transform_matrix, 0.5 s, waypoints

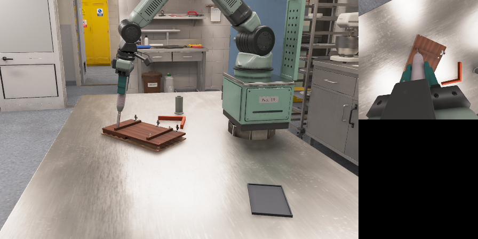R 533 -7 202, 15 -18 -97, -25 -96 14, 32. Camera 513 1210 443, -16 -94 -29, -99 16 0
matrix: 0.957 -0.247 0.155 0.533 -0.219 -0.959 -0.179 -0.007 0.192 0.137 -0.972 0.202; gripper: 0.032

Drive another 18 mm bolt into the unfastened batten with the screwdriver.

matrix: 0.925 -0.268 0.269 0.512 -0.188 -0.938 -0.291 0.014 0.330 0.219 -0.918 0.194; gripper: 0.000
